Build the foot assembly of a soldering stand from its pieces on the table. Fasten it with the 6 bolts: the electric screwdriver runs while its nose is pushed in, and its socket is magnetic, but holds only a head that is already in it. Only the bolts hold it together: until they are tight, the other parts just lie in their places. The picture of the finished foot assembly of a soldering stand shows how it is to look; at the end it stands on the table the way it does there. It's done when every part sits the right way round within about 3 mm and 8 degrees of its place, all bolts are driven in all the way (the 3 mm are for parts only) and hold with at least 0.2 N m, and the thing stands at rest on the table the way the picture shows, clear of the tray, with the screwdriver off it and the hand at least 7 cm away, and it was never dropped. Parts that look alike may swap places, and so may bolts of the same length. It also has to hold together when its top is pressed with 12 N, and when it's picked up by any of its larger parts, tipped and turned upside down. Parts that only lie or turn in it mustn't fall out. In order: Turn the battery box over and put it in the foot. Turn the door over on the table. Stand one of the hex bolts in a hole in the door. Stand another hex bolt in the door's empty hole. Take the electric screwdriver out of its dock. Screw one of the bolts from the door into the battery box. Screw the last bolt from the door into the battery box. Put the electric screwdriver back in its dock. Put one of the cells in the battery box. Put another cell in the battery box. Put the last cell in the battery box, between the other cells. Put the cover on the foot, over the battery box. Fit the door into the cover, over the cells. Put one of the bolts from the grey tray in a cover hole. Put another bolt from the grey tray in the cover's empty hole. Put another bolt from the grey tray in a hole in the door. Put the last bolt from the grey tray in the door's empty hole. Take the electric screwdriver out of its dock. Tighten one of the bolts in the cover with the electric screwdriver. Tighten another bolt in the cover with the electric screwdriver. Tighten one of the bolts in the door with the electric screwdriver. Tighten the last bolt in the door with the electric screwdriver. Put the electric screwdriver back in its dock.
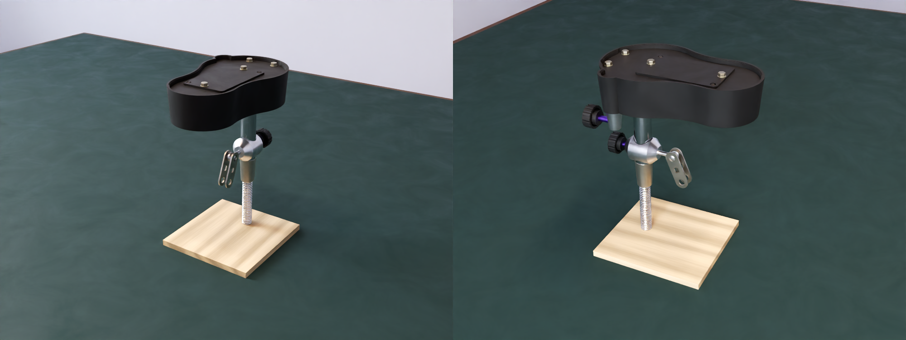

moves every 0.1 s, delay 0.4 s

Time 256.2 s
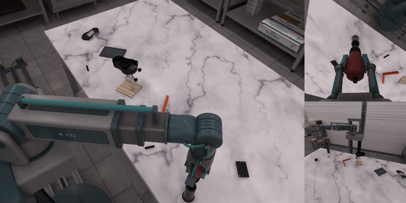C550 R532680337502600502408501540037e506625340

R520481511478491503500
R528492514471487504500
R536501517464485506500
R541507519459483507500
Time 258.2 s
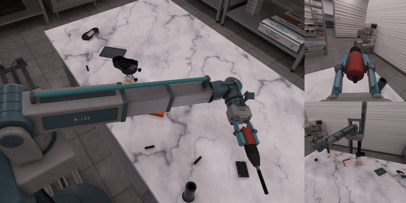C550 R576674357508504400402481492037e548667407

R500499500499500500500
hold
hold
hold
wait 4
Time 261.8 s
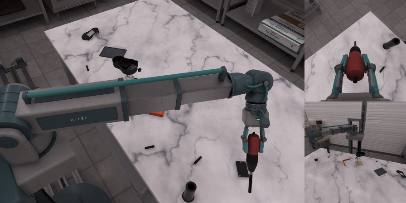C550 R583685357503591458401508510037e556633381

R504509501520506500500
R502507501512504500500
R501505500
R501502500503501500500
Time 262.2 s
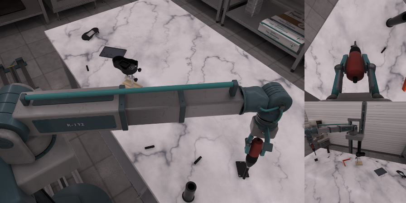C550 R585687357503600491403505523037e559630362

hold
hold
hold
hold
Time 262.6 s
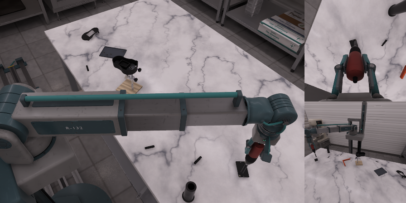C550 R586690358502600502404502527037e559632357

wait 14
R499501499500499500500
R499504498500497500500
R498508497500495500500
R498511497500493500500
R498510497
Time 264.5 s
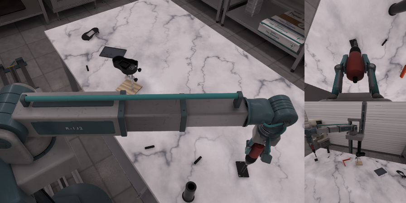C550 R586690358502600503404501527037e560632357

R498508498500496500500
R499505499
R499503500
R500501500500499500500
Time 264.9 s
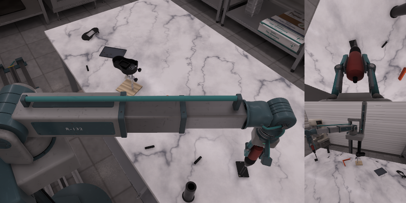C550 R585693357502600503402502521037e559635356

hold
hold
hold
hold
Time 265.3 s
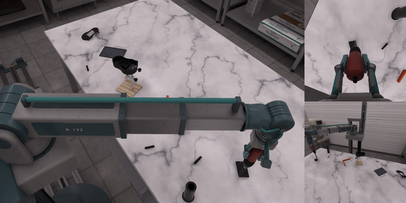C550 R585695356502600503402501519037e559636355

hold
hold
hold
R500498500499500501500
R500498501
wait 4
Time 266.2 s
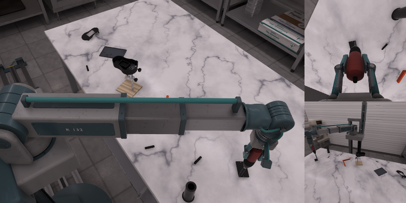C550 R585695356501600502402501519037e559636356

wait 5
R499499500500500499500
hold
R498499500
R499499500
hold
hold
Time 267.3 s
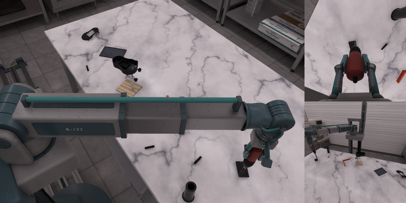C550 R585695357501600502402501519037e559636356

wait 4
R501498500
R501498500500500501500
hold
hold
hold
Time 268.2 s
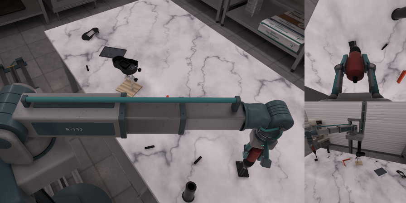C550 R585695357502600502402502519037e559636356

hold
hold
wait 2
R500499500
R501499500
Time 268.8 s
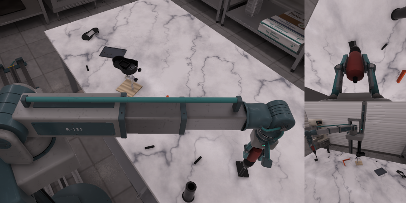C550 R585695357501600502402501519037e560636356

hold
hold
hold
R500499499
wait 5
R499498501500500499500
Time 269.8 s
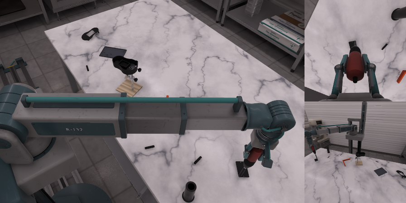C550 R586695356501600502402501519037e560636356

R498498501
hold
hold
hold
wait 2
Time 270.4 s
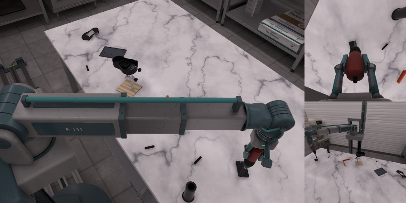C550 R585695357502600502402501519037e559636356

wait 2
R500500500
R500501500
R500504500
R500505500
hold
R500498500
R500497500
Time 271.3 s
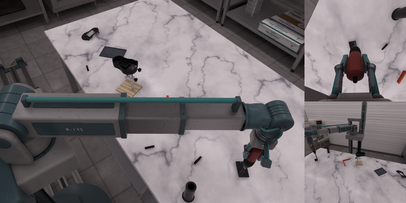C550 R585695357502600502402501519037e559637356

hold
hold
hold
hold
